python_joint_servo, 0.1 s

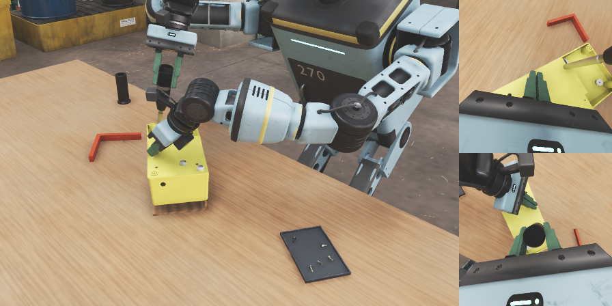R joints 125 38 -70 105 -100 92 -160, 567 -148 266, 42 16 -89, 67 -72 19, 32. L joints 107 4 -68 62 -97 62 -25, 641 -109 126, 17 -64 -75, -97 -26 -1, 2. Torso joints 340. Base. Camera 1160 668 656, -61 -61 -51, -71 70 0
right.servo_j([2.183, 0.672, -1.219, 1.832, -1.749, 1.607, -2.801])
right.gripper.move(0.032)
left.servo_j([1.867, 0.076, -1.194, 1.085, -1.685, 1.084, -0.437])
left.gripper.move(0.002)
torso.move(0.340)
base.move(0.000, 0.000, 0.000)

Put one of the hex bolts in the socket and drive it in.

right.servo_j([2.170, 0.670, -1.228, 1.841, -1.743, 1.602, -2.803])
right.gripper.move(0.000)
left.servo_j([1.849, 0.051, -1.214, 1.034, -1.696, 1.078, -0.458])
left.gripper.move(0.006)
torso.move(0.339)
